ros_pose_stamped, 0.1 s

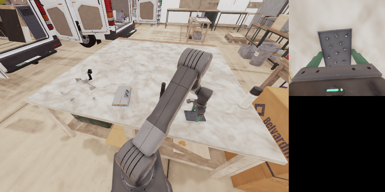R 387 -478 35, 0 0 -100, 98 -19 0, 96. Base. Camera -86 -15 735, 73 -9 -68, -13 -99 0
pose: {position: {x: 0.3873, y: -0.4778, z: 0.0353}, orientation: {x: 0.771, y: 0.637, z: -0.001, w: 0.001}}
gripper: {position: 0.0957}
base: {forward: 0.0000, left: 0.0000, turn_left: 0.000}

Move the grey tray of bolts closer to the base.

pose: {position: {x: 0.3938, y: -0.4430, z: 0.0484}, orientation: {x: 0.745, y: 0.667, z: -0.001, w: 0.000}}
gripper: {position: 0.0857}
base: {forward: -0.0001, left: 0.0002, turn_left: 0.000}
